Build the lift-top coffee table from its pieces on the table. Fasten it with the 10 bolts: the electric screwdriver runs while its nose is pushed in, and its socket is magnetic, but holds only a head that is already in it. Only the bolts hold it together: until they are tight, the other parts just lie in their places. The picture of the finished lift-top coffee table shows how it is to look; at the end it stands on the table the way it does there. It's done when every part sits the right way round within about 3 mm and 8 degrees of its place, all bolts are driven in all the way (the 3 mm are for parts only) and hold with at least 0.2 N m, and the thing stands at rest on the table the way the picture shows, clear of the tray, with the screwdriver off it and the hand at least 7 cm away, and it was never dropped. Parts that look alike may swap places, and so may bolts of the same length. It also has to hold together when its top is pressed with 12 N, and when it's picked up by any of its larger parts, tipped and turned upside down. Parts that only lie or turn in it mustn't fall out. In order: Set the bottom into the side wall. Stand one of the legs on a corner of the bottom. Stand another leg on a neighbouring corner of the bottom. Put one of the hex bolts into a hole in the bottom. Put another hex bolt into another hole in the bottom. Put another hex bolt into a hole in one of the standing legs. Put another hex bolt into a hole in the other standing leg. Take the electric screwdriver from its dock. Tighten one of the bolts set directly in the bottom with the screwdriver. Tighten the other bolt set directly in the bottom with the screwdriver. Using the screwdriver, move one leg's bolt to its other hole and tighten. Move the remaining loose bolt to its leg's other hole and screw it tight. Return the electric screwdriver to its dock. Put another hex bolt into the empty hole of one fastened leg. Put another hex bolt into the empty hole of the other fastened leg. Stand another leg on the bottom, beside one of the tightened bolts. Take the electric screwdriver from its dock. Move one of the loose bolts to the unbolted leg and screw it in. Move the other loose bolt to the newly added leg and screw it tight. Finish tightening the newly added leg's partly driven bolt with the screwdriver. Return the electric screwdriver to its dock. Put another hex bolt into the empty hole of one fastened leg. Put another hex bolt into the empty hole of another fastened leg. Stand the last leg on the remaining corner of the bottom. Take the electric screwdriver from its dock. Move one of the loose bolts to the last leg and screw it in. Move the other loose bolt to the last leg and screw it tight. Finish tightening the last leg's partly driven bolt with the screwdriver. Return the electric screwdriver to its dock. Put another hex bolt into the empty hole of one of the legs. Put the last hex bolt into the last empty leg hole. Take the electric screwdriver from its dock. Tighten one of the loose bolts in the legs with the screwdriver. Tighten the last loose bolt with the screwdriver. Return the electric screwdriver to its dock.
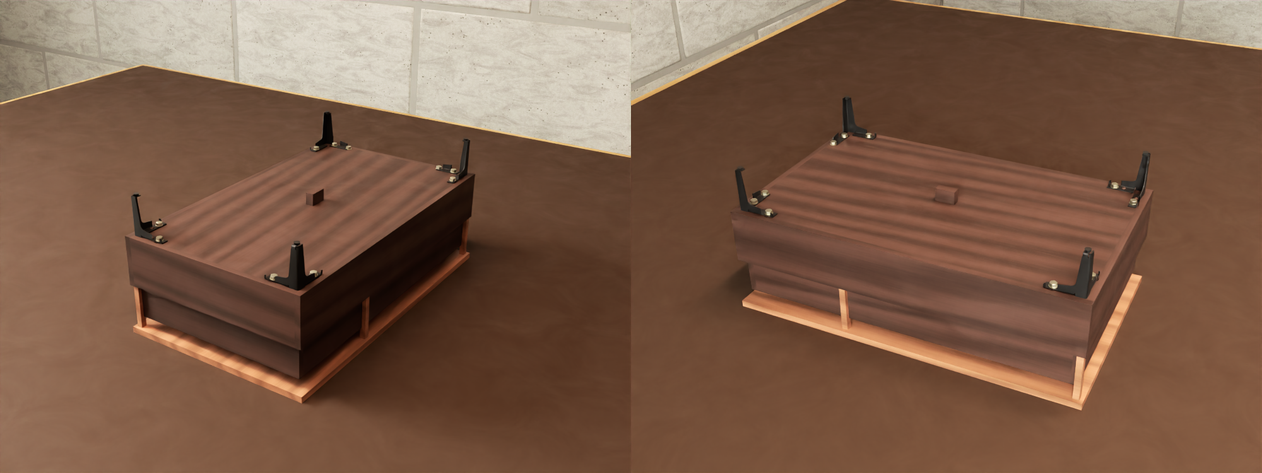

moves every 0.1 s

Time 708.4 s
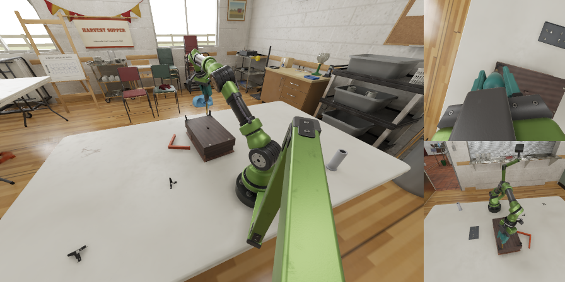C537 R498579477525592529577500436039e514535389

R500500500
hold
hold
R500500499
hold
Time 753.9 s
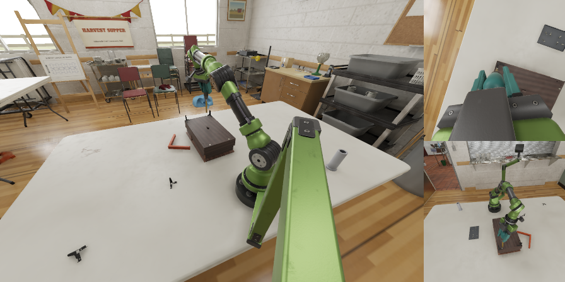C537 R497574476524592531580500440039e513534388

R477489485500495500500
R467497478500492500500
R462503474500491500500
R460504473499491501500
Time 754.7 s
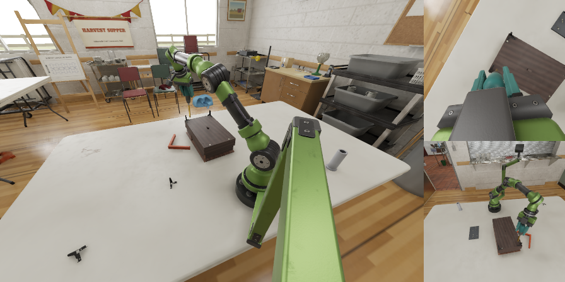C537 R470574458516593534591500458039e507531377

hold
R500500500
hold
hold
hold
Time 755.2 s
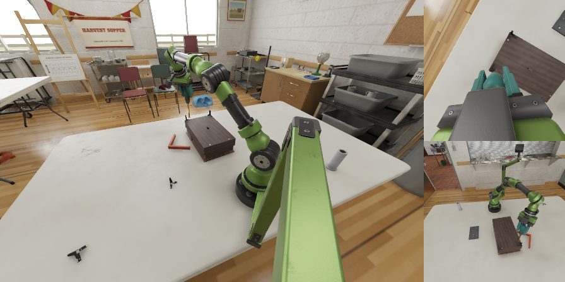C537 R470574458516593534591500458039e506531376

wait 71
R499500499
R497502498
R494505496
R493506496
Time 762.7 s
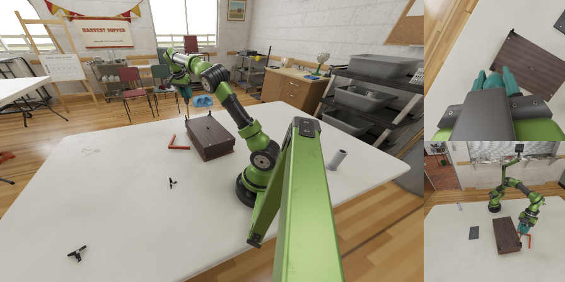C537 R468576457516593534591500458039e506532376

R493507496
R496507498
R499506499
R500503500
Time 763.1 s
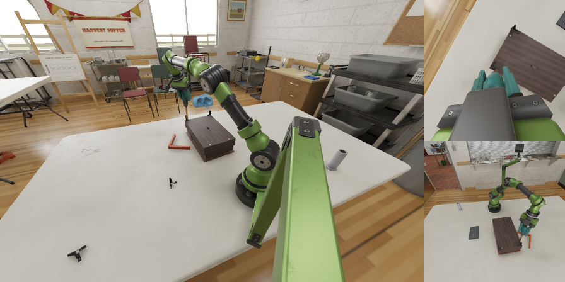C537 R467579456516593534591500458039e505532375

hold
hold
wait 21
R500501500
hold
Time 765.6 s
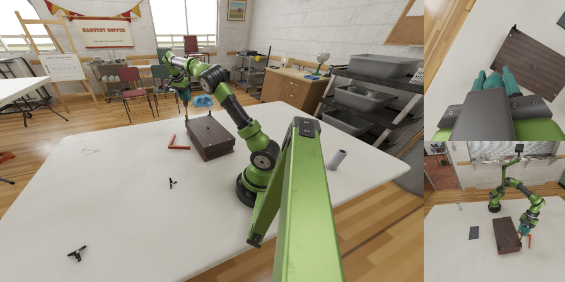C537 R467579456516593534591500458039e505532375

hold
R500500499
R500501499
R500501500
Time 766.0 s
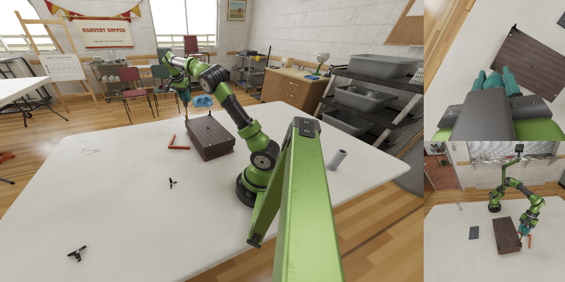C537 R467580456516593534591500458039e505532375

R500502500
hold
hold
R501501500
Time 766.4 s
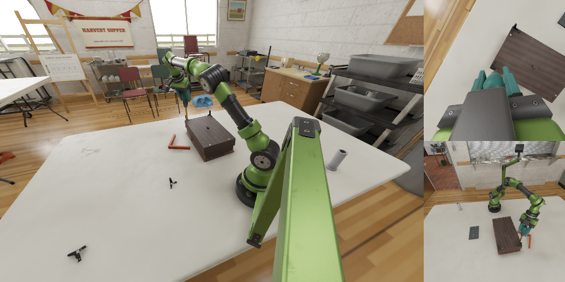C537 R467580456515593534591500458039e505532375

hold
hold
hold
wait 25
R501501501
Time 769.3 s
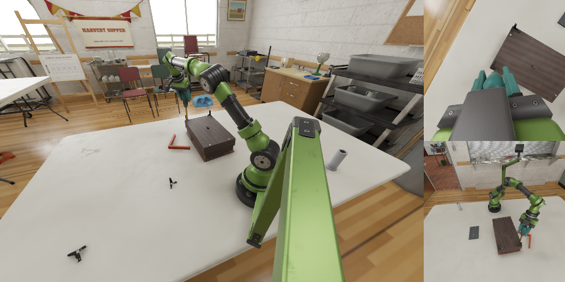C537 R467580456515593534591501458039e505532375

R501501502
R501500503
R501500503
hold
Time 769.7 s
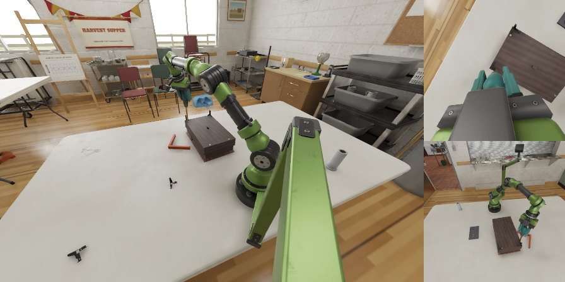C537 R467580457515593533591500458039e505532376

hold
R500499499
R499500497
R498500495
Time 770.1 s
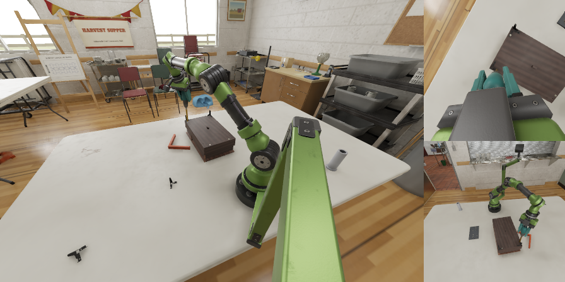C537 R467580456516593534591500458039e505532375

R497500494
hold
R499500498
R500501500
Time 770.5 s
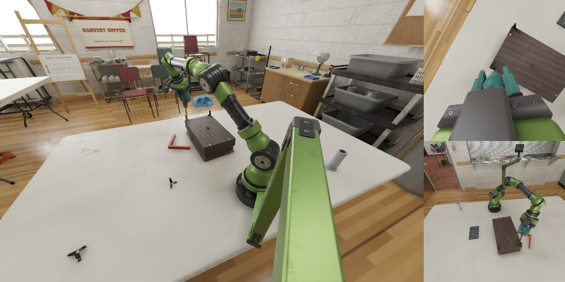C537 R466580455516592536591500458039e505531374

R501502501
R501502502
R501503502
hold
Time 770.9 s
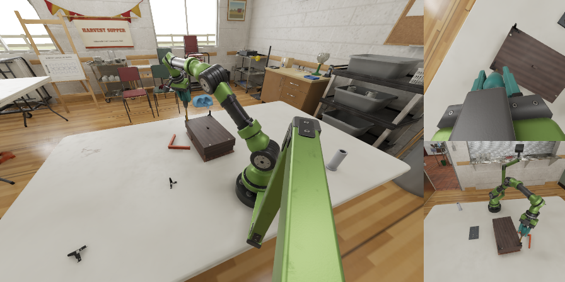C537 R467580456516593535591500458039e505532375

R500502500
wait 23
R500501500
R500500500
R500498500
R500497499
R501495500
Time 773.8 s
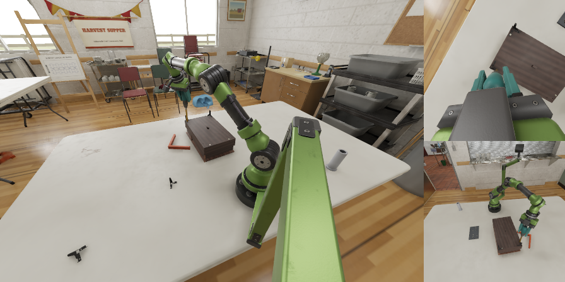C537 R467580456516593534591500458039e505532375

R500494500
R500493500
R500493500
R500493500
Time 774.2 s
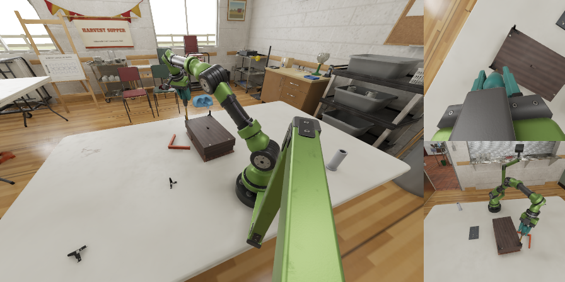C537 R467577456516593534591500458039e505532375

hold
hold
hold
hold
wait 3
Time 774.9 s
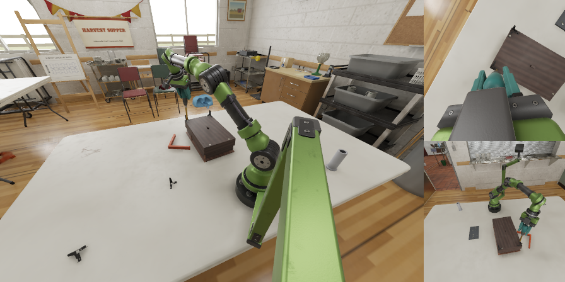C537 R467577456516593534591500458039e505532375

hold
hold
hold
hold
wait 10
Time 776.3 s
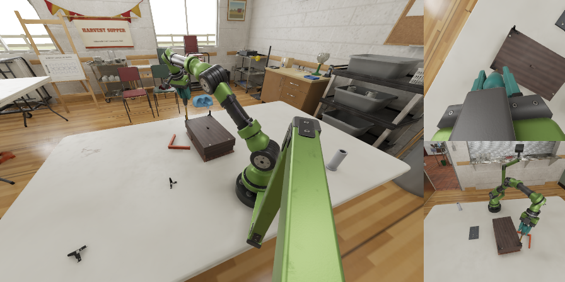C537 R467577456516593534591500458039e505532375

hold
hold
hold
hold
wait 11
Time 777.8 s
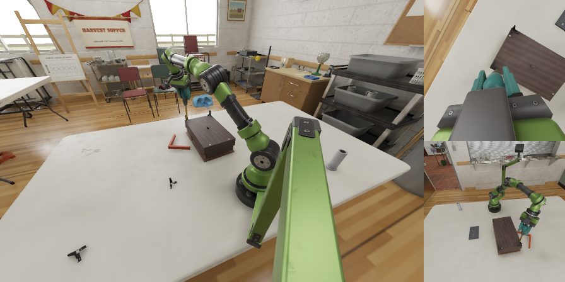C537 R467577456516593534591500458039e505532375

hold
hold
hold
hold
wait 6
